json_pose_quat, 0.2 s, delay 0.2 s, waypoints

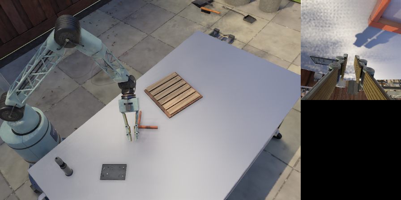R 651 -354 60, -21 -72 -66, 96 -29 1, 22. Base. Camera 623 -1182 1404, 13 61 -78, 94 -33 -10
{"arm": {"position": [0.651, -0.354, 0.060], "rotation": [0.249, 0.734, 0.539, -0.330], "gripper": 0.022}, "base": [0.000, 0.000, 0.000]}

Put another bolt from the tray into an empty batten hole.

{"arm": {"position": [0.578, -0.407, 0.058], "rotation": [0.281, 0.711, 0.522, -0.379]}}
